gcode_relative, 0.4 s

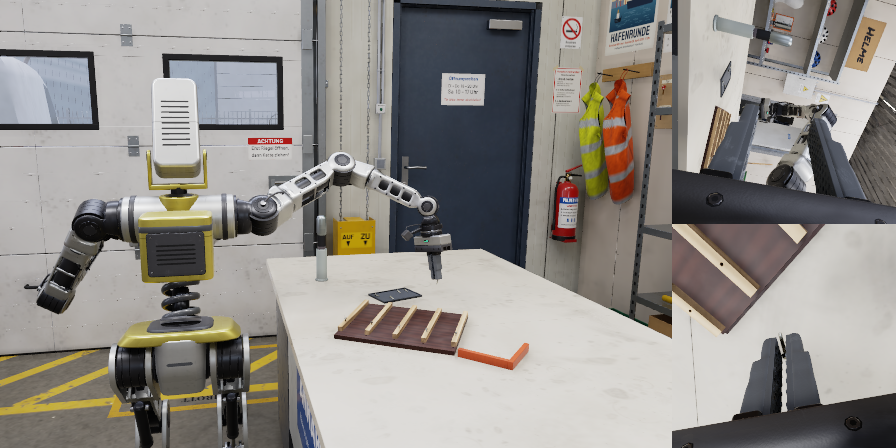R 13 -732 868, -17 -9 -98, 90 39 -19, 6. L 399 73 971, 0 -100 0, 0 0 100, 40. Base. Camera -1454 -124 1301, 96 -20 -17, -20 -98 0

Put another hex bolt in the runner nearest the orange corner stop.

T1 G91 G1 X-28.9 Y-5.6 Z-1.3 A-8.4 B-5.2 C-12.7 S0.0
